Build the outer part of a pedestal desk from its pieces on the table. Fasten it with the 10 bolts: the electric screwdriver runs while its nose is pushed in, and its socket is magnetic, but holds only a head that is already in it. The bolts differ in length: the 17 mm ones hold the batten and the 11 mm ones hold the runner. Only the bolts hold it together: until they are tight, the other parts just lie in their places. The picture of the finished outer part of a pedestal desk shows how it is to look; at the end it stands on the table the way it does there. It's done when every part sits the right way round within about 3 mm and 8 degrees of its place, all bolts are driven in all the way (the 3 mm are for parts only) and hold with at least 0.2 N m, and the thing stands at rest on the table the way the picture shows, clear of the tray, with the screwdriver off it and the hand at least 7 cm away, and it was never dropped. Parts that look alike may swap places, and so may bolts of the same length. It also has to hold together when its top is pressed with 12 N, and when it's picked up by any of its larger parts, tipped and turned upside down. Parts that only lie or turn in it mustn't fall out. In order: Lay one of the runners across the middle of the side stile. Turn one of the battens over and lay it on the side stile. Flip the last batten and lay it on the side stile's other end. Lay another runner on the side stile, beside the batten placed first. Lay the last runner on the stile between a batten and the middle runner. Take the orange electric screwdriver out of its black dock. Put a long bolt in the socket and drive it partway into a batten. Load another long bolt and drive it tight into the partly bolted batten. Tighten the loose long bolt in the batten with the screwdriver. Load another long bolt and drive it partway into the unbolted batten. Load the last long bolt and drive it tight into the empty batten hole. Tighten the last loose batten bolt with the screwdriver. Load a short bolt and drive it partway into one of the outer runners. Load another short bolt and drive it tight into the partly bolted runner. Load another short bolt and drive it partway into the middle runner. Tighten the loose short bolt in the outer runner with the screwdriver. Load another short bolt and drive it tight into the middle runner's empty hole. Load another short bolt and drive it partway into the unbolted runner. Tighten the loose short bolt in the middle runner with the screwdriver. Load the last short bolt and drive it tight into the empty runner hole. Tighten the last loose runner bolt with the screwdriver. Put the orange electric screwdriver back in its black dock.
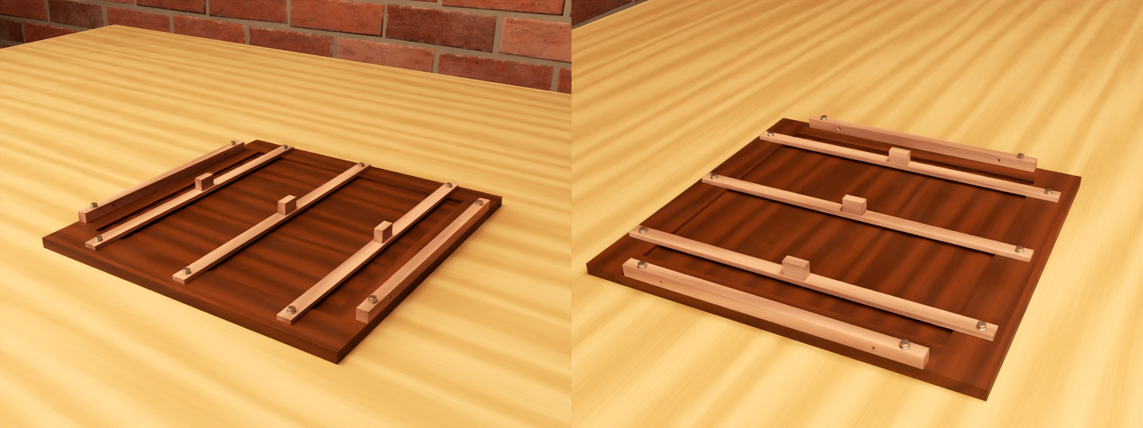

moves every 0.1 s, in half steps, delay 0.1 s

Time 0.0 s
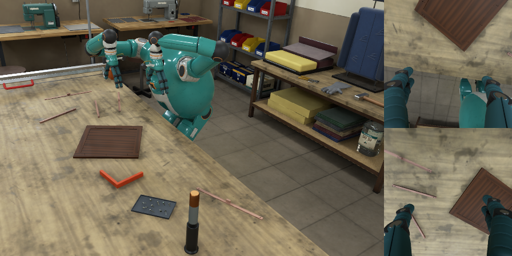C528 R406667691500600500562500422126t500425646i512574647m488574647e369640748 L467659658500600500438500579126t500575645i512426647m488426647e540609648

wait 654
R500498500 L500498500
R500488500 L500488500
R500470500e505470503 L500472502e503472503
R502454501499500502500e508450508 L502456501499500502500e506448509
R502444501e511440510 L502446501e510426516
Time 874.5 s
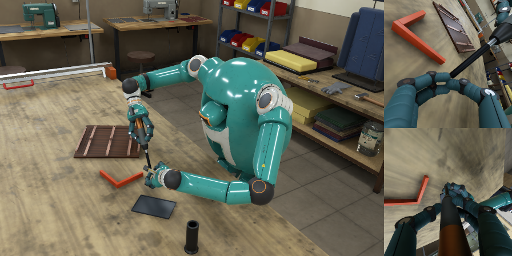C528 R461682566530575441590457491019t500481643i512515645m488519646e451660672 L472712548460547579544434561000t500505629i512495630m488496630e566676479

R500500500492482510500
hold
R500498500500500500500
hold
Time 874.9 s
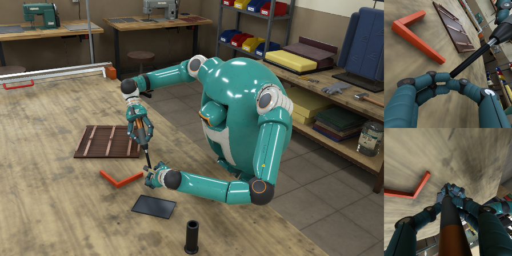C528 R461682566531575441592462500019t500481643i512515645m488519646e451660672 L472712548460547579544434561000t500505629i512495630m488496630e566676479

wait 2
L500500500
L502502500
L503504497m500501499
L502506493t500499499
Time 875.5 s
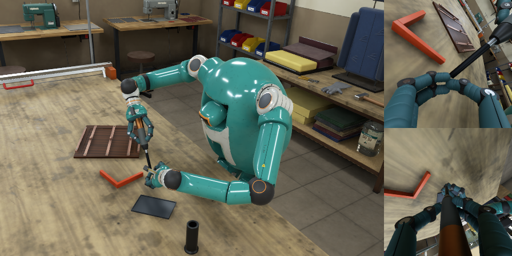C528 R461682566531575442592462499019t500481643i512515645m488519646e451660672 L472712548460547579544434561000t500505629i512495630m488496630e566677479

R500498500 L504510491
L504512491i500502500m500501500
L504510493t500499500
L505508495
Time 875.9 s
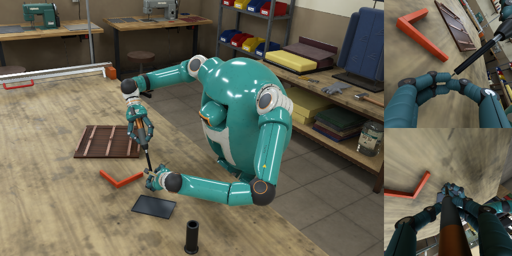C528 R461682566531575441592462499019t500481643i512515645m488519646e451660672 L473715546460547579544434561000t500505628i512497630m488496630e567677480

L503506495
L501506496
L501504498
hold
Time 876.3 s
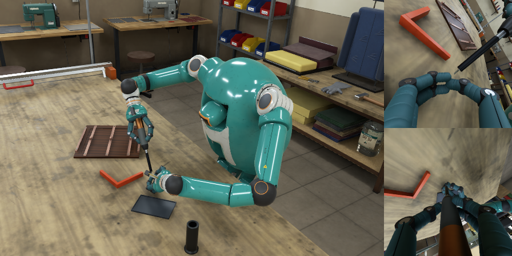C528 R461682566531575441592462499019t500481643i512515645m488519646e451660672 L473716545460547579544434561000t500505629i512497630m488496630e568678480

hold
hold
hold
hold
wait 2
